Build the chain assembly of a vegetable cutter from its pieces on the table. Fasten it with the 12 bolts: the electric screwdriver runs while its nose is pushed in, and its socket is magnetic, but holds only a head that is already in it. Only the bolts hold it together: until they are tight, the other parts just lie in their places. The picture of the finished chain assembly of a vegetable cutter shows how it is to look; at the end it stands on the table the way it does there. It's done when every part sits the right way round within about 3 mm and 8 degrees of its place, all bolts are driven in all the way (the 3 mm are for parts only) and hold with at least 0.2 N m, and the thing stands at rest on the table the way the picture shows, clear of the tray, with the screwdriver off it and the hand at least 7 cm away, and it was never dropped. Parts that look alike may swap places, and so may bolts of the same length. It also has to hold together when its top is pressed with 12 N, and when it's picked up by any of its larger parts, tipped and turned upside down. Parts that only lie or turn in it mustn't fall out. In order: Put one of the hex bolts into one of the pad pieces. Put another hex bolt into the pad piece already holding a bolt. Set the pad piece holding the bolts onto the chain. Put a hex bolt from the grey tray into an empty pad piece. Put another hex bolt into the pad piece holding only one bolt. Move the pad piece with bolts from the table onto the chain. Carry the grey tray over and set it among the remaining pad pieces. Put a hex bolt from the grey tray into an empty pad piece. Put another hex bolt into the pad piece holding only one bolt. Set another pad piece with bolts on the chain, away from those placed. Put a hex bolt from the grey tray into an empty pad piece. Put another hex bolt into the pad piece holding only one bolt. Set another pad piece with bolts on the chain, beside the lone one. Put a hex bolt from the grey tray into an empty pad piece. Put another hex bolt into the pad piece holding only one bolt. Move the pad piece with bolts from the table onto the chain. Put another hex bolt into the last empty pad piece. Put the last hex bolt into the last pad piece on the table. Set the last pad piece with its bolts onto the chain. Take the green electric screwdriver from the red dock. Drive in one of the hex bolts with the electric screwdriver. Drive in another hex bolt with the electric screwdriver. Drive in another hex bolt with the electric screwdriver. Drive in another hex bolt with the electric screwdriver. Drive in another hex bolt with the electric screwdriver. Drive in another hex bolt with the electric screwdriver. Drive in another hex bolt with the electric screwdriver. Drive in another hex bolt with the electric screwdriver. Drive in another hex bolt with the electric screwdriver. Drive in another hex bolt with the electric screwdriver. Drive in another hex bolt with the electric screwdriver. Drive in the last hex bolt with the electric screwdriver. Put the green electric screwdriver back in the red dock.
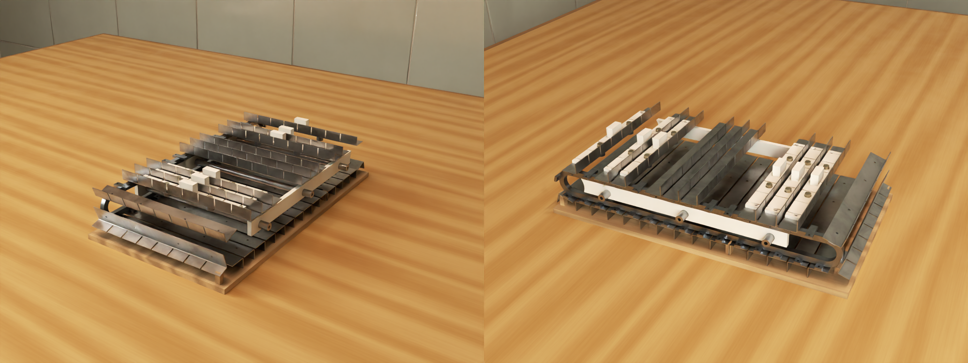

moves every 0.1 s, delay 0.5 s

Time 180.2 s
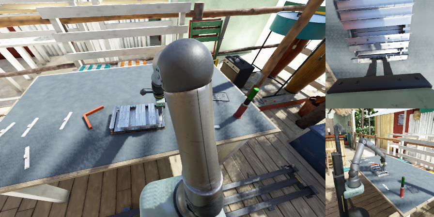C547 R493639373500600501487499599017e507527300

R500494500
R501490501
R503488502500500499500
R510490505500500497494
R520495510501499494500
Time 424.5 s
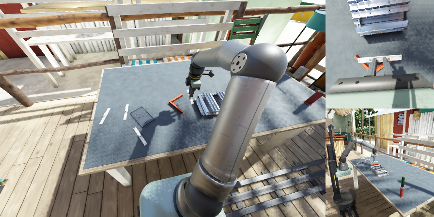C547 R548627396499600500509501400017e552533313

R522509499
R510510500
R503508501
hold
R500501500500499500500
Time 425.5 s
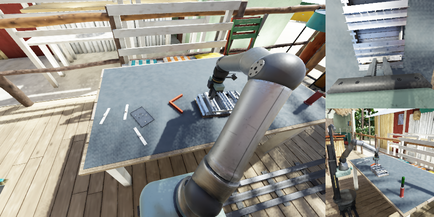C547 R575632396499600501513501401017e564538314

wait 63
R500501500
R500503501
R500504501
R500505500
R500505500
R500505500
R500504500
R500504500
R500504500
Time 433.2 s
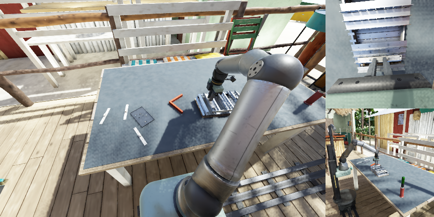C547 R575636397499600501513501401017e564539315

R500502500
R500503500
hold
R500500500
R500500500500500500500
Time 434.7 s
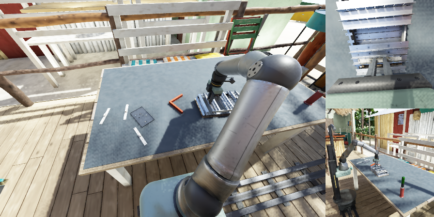C547 R575639396499600500513501401017e565540316

hold
hold
hold
hold
hold
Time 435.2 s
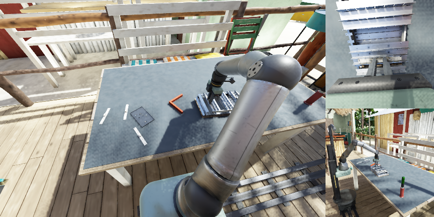C547 R575639396499600500513501401017e565540316

hold
hold
hold
hold
hold
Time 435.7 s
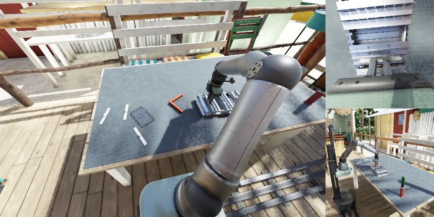C547 R575639396499600500513501401017e565540316

hold
hold
hold
hold
hold
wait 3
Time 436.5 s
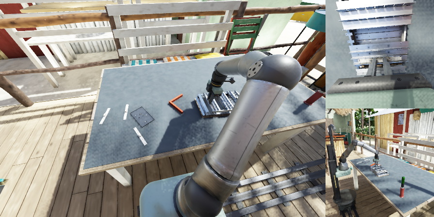C547 R575639396499600500513501401017e565540316

hold
hold
hold
hold
hold
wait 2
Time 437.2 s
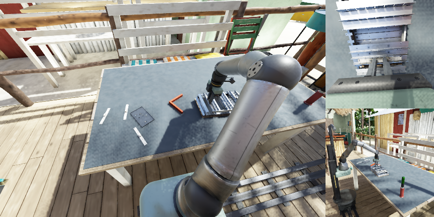C547 R575639396499600500513501401017e565540316

hold
hold
hold
hold
hold
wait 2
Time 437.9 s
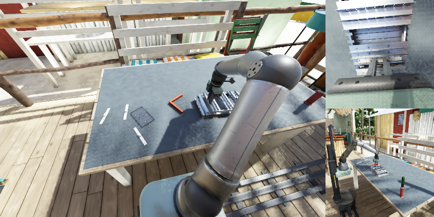C547 R575639396499600500513501401017e565540316

hold
hold
hold
hold
hold
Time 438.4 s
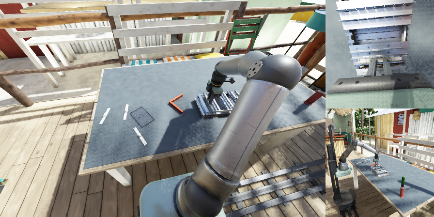C547 R575639396499600500513501401017e565540316

hold
hold
hold
hold
hold
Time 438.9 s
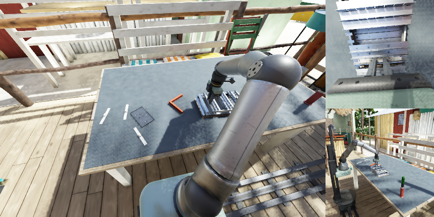C547 R575639396499600500513501401017e565540316

hold
hold
hold
hold
hold
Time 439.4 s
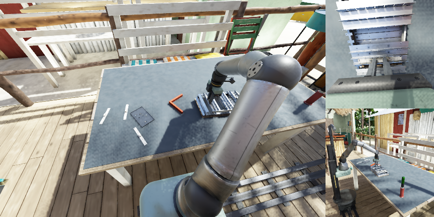C547 R575639396499600500513501401017e565540316

hold
hold
hold
hold
hold
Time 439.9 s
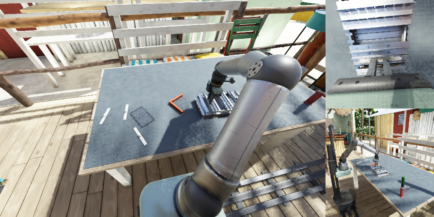C547 R575639396499600500513501401017e565540316

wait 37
R500500500500500500514
R500500500500500500507
hold
hold
hold
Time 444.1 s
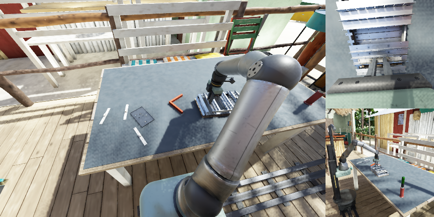C547 R575639396499600500513501401017e565540316

R500496500
R500491500
R498488500500500501500
R494488500500500502494
R484491497499500504500
R473496494499499507494
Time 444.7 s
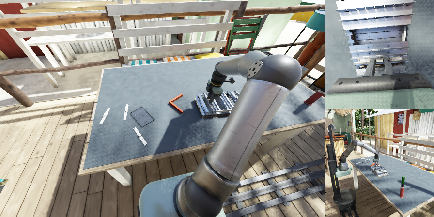C547 R575638396499600500513501401024e565540316

R463499492499497508500
R457500491498497508500
R452501490498496508500
R451502489499496507500
R450502488499496506500
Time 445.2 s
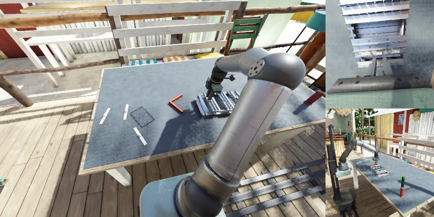C547 R570633396494600500513501401012e563538314

R450503489499496506503
R451503489498496507500
R451503490498496507496
R451503490498496506500
R451502489498496506500
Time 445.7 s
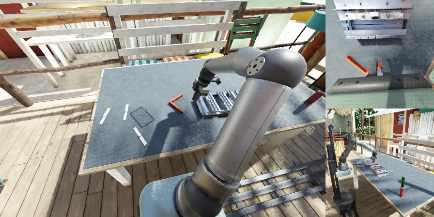C547 R542634389480598496520501402012e558534312

R451502489499496506500
R452503490499496506500
R452503490498496506500
R452504490497496507500
R452505489497496508500
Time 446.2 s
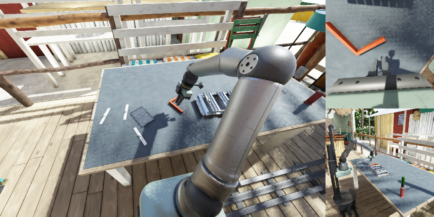C547 R518635384470595491527500404011e555534313

R453506489497497508500
R455508490496497510500
R457510491495498513500
R460513493494500516500
R464515493493500517500
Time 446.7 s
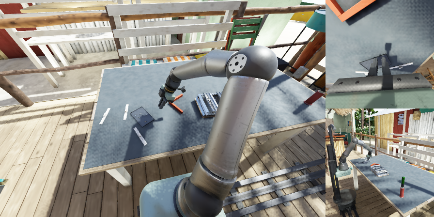C547 R488637377458590484535500406011e550537320

R471517495494500516500
R477516496496500513500
R486513498497500508500
R493510499498501504500
R498506500
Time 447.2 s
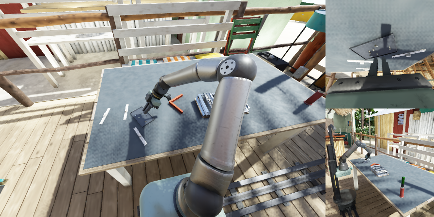C547 R465644372438574474538499407011e552549333

R500502500500500501500
hold
hold
hold
hold
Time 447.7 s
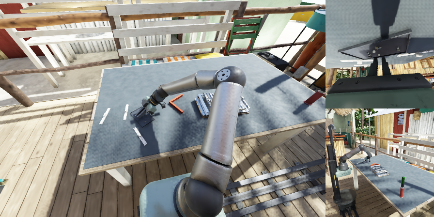C547 R458650371429564471537499407011e556561341

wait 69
R500502500
R499503500
R499504500
R500504500
R500503500
R500503500
hold
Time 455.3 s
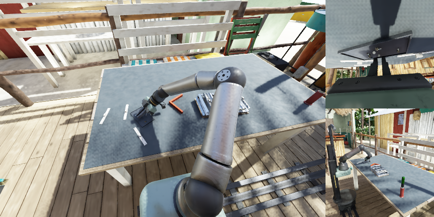C547 R458650371428563471538500407011e557561341

R500502501
hold
hold
hold
hold
